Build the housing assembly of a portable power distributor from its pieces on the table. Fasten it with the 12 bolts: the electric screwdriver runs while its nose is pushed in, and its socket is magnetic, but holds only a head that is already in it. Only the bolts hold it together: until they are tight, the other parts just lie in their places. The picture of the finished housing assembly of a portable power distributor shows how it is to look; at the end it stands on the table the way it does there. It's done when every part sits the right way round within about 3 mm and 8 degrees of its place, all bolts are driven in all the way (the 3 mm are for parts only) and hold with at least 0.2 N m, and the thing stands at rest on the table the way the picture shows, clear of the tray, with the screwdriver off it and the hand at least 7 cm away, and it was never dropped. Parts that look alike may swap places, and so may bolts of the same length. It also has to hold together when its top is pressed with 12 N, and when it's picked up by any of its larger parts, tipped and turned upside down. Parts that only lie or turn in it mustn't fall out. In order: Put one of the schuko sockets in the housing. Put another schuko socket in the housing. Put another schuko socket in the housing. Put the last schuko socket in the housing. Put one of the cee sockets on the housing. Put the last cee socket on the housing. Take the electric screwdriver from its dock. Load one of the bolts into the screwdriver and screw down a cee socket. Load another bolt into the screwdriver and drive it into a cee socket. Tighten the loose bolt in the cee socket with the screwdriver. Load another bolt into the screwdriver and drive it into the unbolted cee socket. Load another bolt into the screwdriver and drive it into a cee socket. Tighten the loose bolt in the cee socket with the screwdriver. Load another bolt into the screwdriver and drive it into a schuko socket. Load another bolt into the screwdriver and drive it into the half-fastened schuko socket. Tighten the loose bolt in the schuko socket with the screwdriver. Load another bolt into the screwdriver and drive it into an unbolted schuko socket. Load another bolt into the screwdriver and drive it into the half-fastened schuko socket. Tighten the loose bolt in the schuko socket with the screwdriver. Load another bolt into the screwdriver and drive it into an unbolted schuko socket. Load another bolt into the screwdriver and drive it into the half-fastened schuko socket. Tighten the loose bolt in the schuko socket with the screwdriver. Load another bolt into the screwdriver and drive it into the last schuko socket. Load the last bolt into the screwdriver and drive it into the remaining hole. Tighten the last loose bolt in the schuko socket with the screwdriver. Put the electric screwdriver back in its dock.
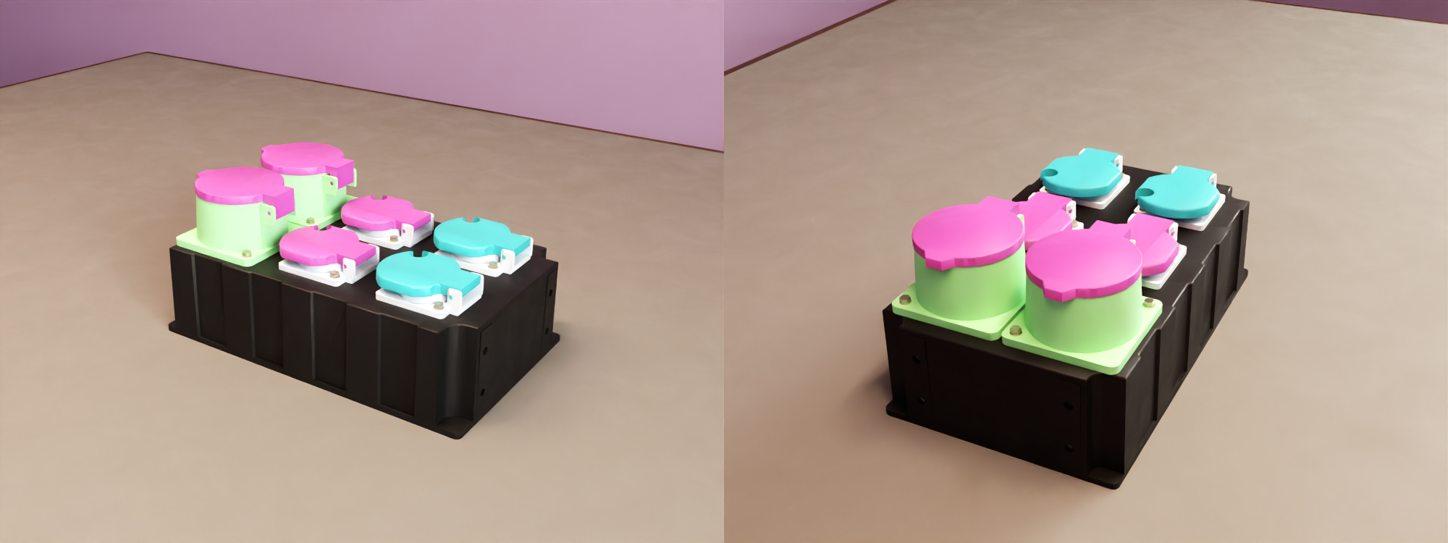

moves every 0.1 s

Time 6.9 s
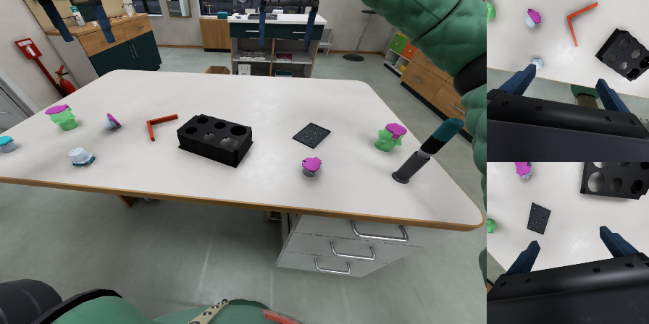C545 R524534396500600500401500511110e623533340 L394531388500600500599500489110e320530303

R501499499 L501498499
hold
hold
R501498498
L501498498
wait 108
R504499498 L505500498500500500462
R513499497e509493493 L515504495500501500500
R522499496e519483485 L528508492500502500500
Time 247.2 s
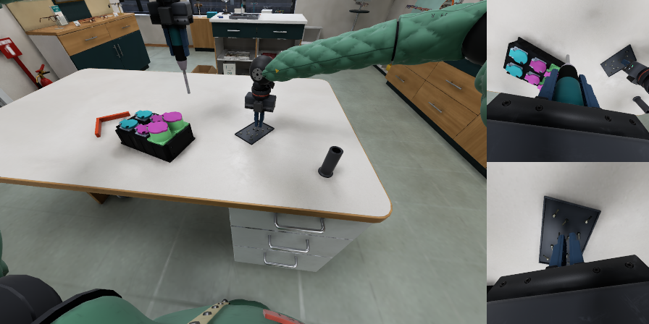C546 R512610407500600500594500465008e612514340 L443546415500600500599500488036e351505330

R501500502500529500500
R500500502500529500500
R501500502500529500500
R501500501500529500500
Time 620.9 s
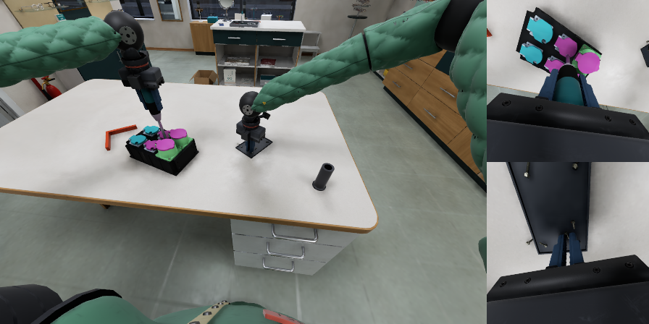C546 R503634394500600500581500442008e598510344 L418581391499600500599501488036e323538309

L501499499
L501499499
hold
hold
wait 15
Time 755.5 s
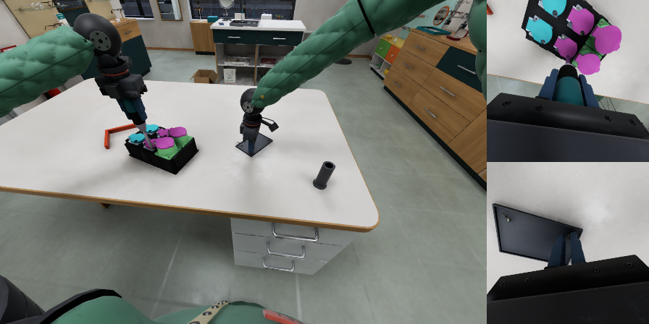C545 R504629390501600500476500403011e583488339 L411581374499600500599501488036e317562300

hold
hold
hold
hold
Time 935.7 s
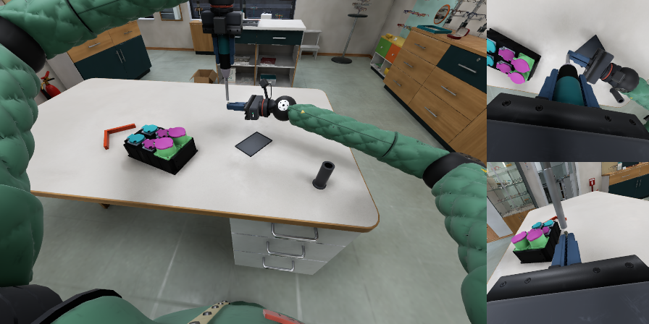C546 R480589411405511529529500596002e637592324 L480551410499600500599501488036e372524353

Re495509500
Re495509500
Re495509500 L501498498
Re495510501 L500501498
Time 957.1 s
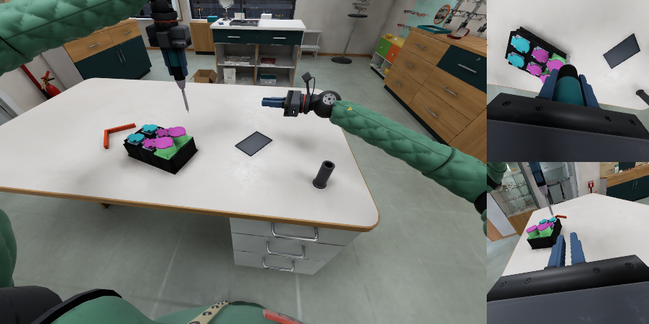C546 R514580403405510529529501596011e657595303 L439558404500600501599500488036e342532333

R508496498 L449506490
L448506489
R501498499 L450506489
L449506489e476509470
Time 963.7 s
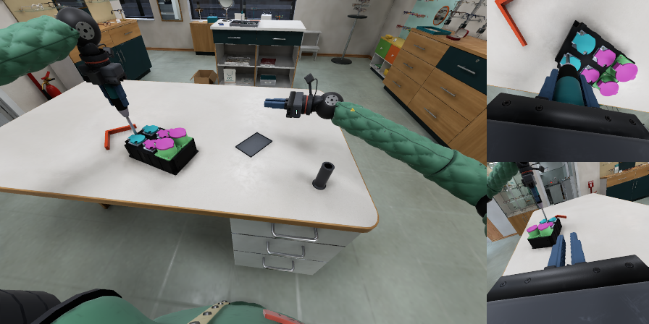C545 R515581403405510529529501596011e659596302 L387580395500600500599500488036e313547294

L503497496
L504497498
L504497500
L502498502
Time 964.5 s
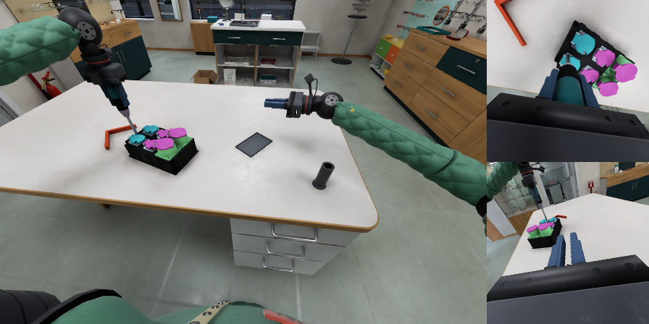C545 R515581403405510529529501596011e659596302 L387580395500600500599500488036e314547295

L501497497
L501497498
hold
hold
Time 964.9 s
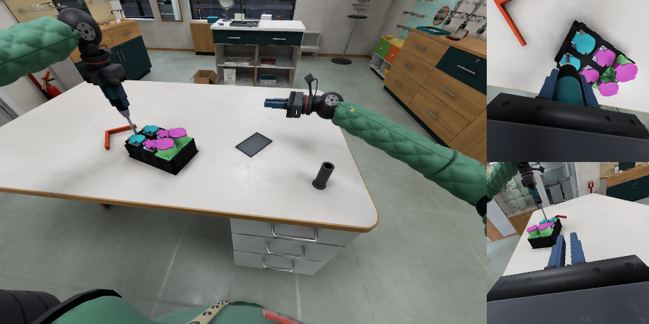C545 R515581403405510529529501596011e659596302 L387580395499600500599501488036e313548295

hold
hold
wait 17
L501498499
L501499499
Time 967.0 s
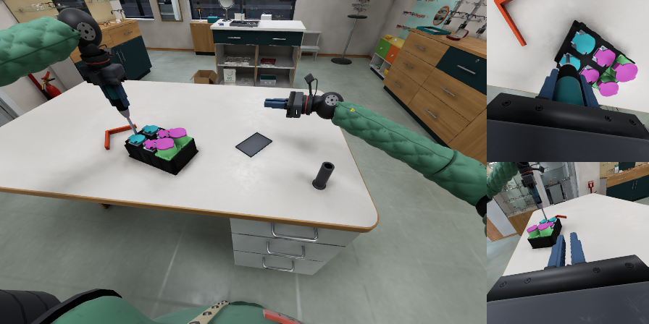C545 R515581403405510529529501596011e659596302 L387580395499600500599501488036e313548295

L501499499
L501499499
L501499498
hold
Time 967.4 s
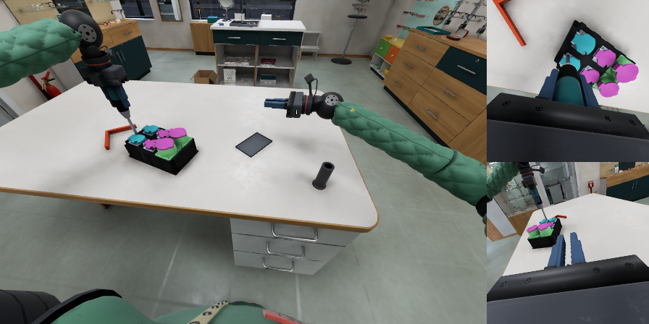C545 R515581403405510529529501596011e659596302 L387581395499600500599501488036e313548295

L501498499
hold
hold
hold
hold
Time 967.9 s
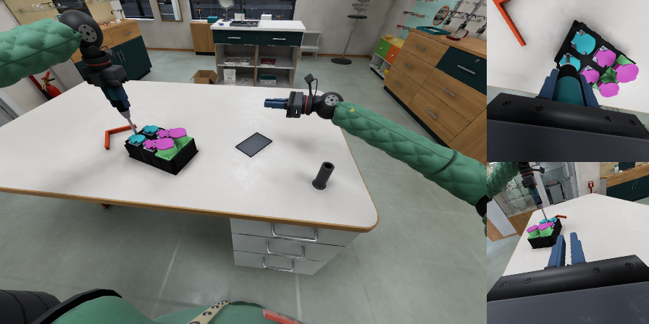C545 R515581403405510529529501596011e659596302 L387581395499600500599501488036e313548295

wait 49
L501499499
L501501499
L501503499
L501504499
hold
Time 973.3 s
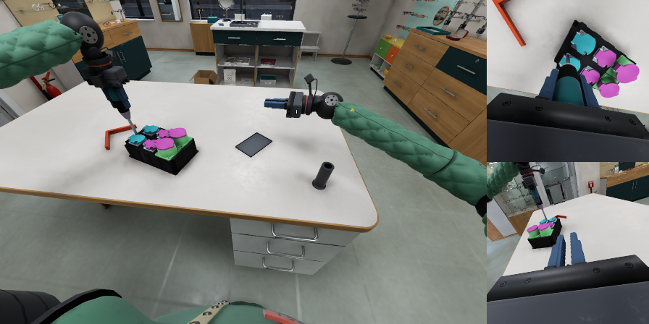C545 R515581403405510529529501596011e658596302 L387582395499600500599501488036e313548295

L501502500
L500502500
L500502499
L500501498
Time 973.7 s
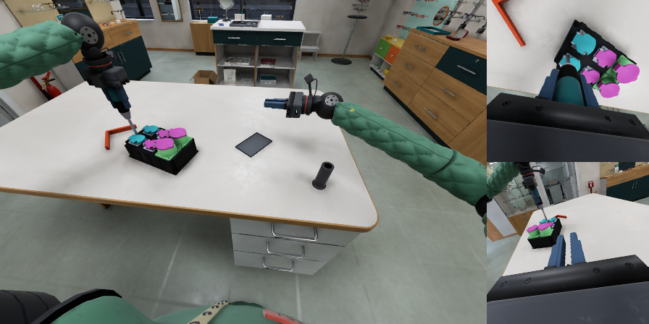C545 R515582404405510529529501596011e658596302 L387582395499600500599500488036e313548295

hold
L501501498
hold
L502501499
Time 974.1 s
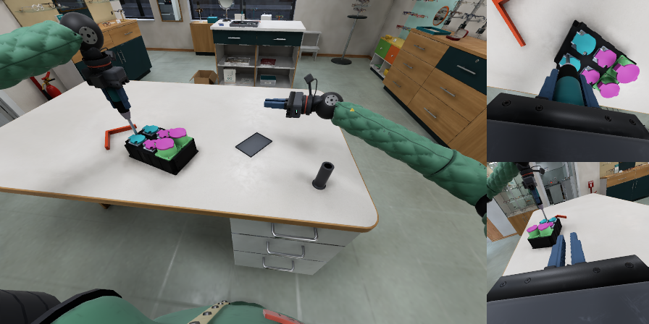C545 R515581404405510529529501596011e658596302 L387582395499600501599501488036e313548295

hold
L501501500
hold
L501499499
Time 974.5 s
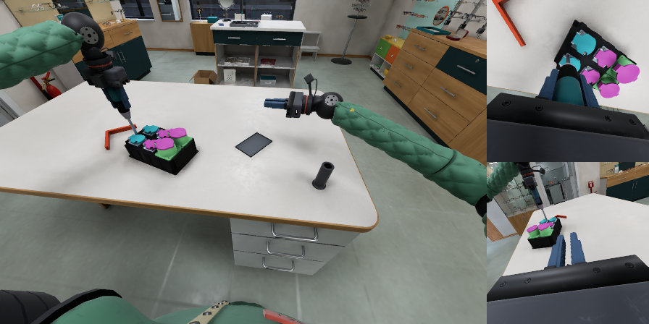C545 R515581404405510529529501596011e658596302 L387582395499600500599501488036e313548295

L501498498
hold
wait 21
L501500499
L501501499
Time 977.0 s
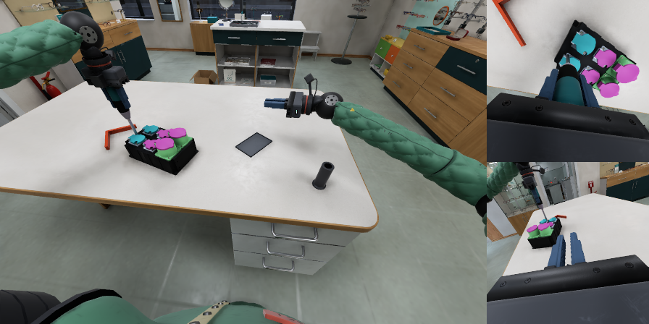C545 R515581403405510529529501596011e659596302 L387582395499600500599501488036e313548295

L501502499
L501503499
hold
L501502499
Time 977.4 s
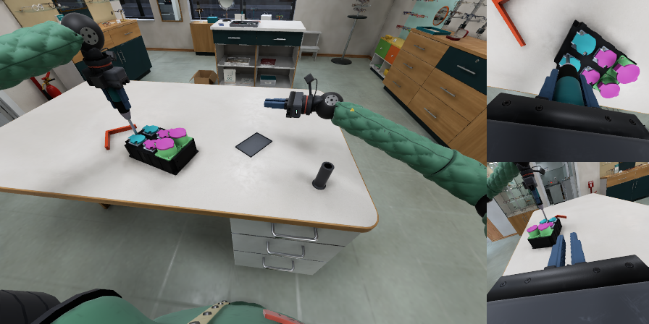C545 R515581404405510529529501596011e658596302 L387582395499600500599501488036e313548295

L501503499
hold
L501503499
hold
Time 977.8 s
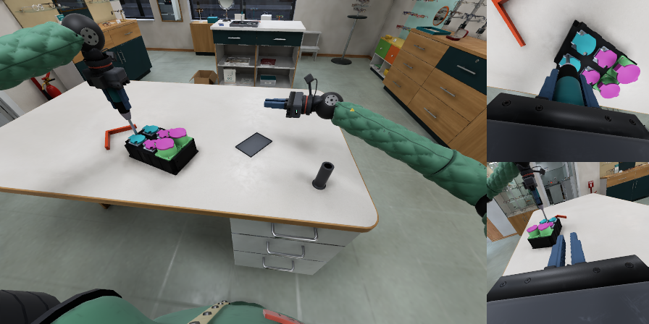C545 R515581404405510529529501596011e658596302 L387583395499600500599501488036e313548295

L501503499
hold
L501503499
hold
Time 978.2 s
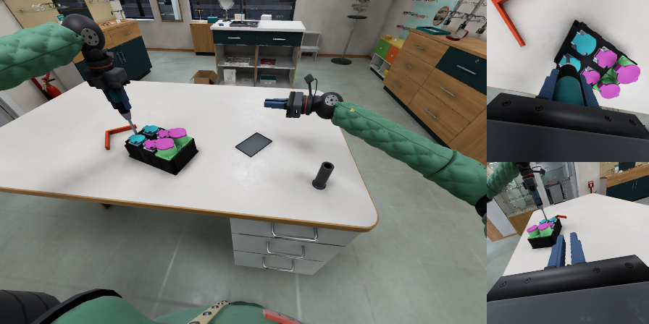C545 R515581404405510529529501596011e658596302 L387583395499600500599501488036e313548295

L501504499
hold
hold
hold
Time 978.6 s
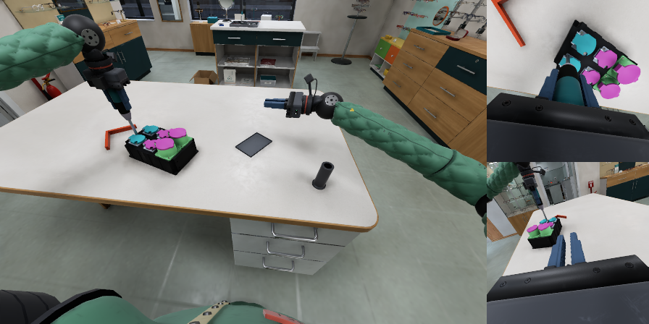C545 R515581404405510529529501596011e658596302 L387583395499600500599501488036e313549295

hold
hold
hold
hold
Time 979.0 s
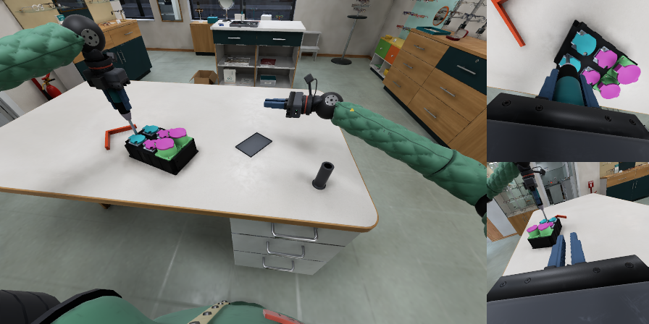C545 R515581404405510529529501596011e658596302 L387583395499600500599501488036e313549295

L501504499
hold
hold
hold
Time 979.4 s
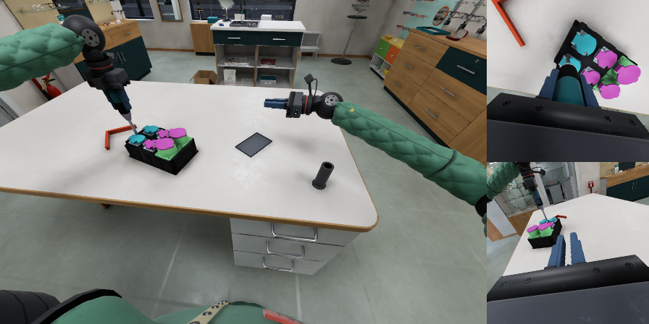C545 R515581404405510529529501596011e658596302 L387583395499600500599501489036e313549295

hold
hold
hold
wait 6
Le508562515
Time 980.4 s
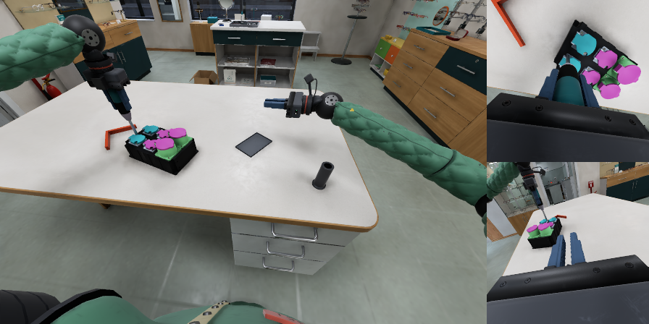C545 R515581404405510529529501596011e658596302 L387583395499600500599501488036e313549295

Re498502503
Le507551511
hold
hold
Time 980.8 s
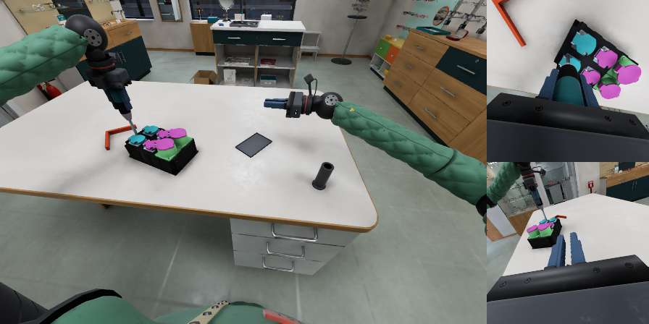C545 R515582404405510529529501596011e658596302 L388584395498600499599502487036e315560298

hold
hold
L501503499
hold
hold
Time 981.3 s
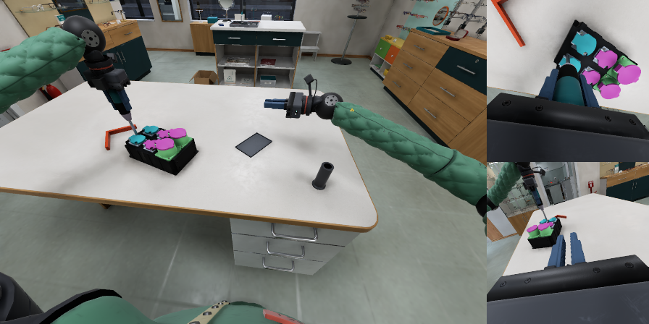C545 R515582404405510529529501596011e658596302 L387583395499600500599501488036e315564298

hold
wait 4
L501501499
L501496499
L501492499
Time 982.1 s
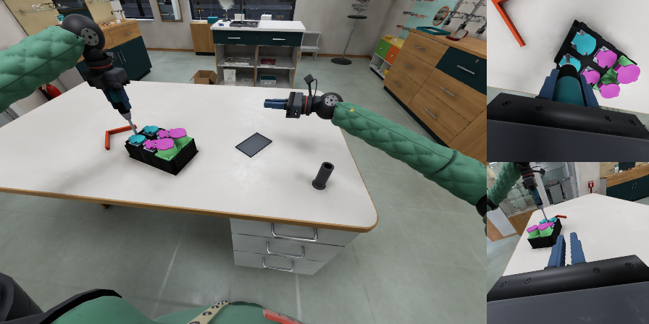C545 R515582404405510529529501596011e659596302 L387582395499600500599501488036e315564298

L501492498
L501492498
L501492498
hold
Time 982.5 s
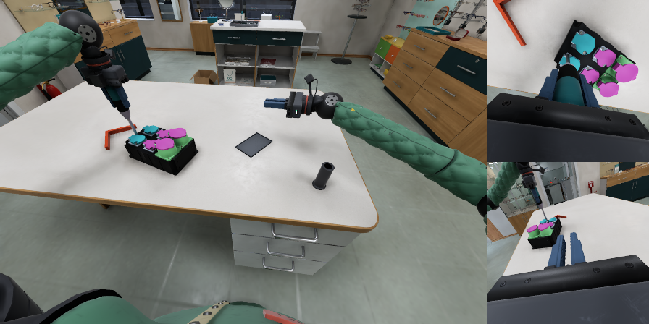C545 R515582403405510529529501596011e659596302 L387581395499600500599501488036e315563298

hold
hold
hold
L501497499
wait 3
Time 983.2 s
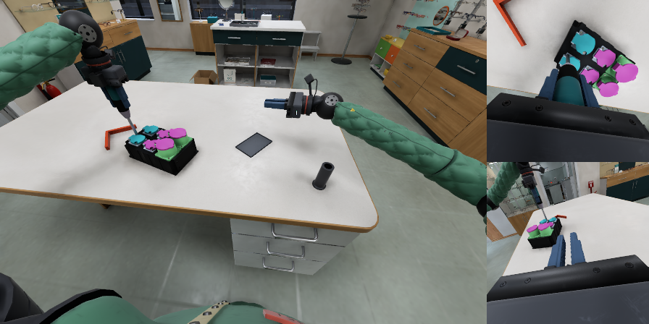C545 R515582403405510529529501596011e659596302 L387581395499600500599501488036e315563298

L501493497
L503485494
L506480487
L509483477
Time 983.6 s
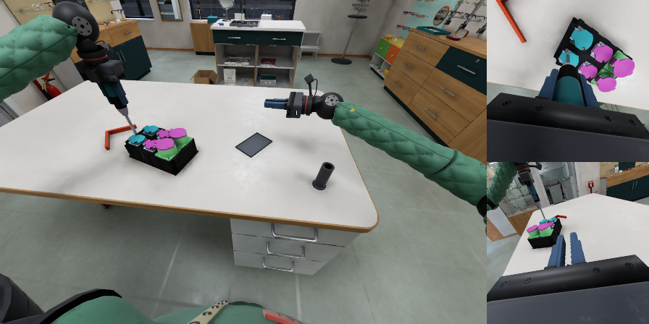C545 R515582403405510529529501596011e659596301 L389577393499600501599501488036e315562298

L509490472
L508498475
L507503482
L504505491
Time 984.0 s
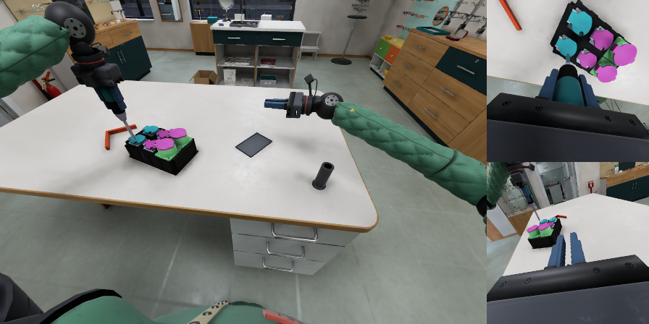C545 R515582403405510529529501596011e659596302 L392576383499600501599501488036e313561293

L502504497
hold
hold
L501496498
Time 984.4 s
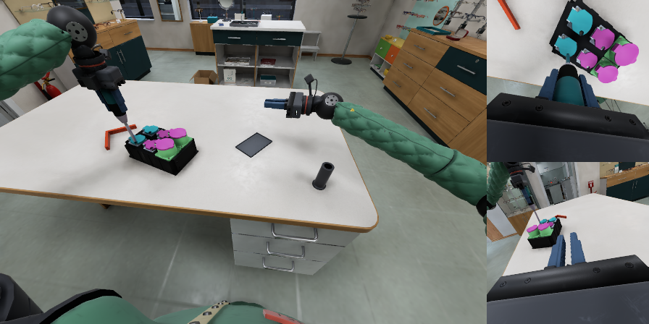C545 R515582403405510529529501596011e659596302 L392578382499600500599501488036e312561292

hold
hold
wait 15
L501501499
L501506498
